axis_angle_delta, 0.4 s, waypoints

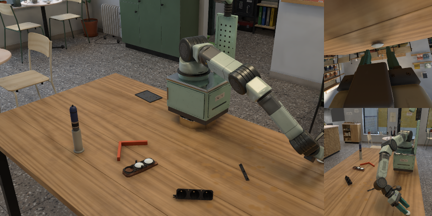R -49 622 36, -78 13 -61, -17 -99 1, 45. Camera 1294 986 883, -65 -62 -45, -69 73 -1

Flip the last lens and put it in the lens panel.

position: -0.7 0.0 -1.7
